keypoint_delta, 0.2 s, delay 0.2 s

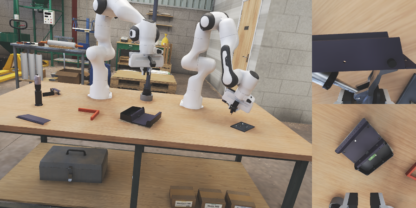R -34 227 1304, 3 100 2, -92 4 -40, 16. L 572 444 1487, -18 92 34, 84 32 -43, 27. Camera 527, 3 30 95, 99 -10 0

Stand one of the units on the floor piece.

R497477493498499504501499497 L451493447460482533512493515
